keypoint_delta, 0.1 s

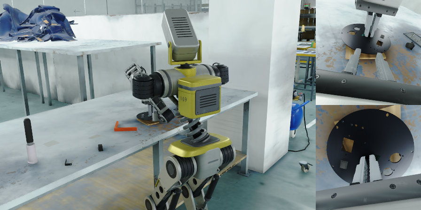R -59 608 1953, 0 100 1, -85 0 -53, 7. L -19 587 1825, -27 30 91, 96 0 29, 34. Base. Camera 649, -1 27 96, 100 3 0

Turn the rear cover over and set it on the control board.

R500501500514500509485500491 L500500500 B500500500
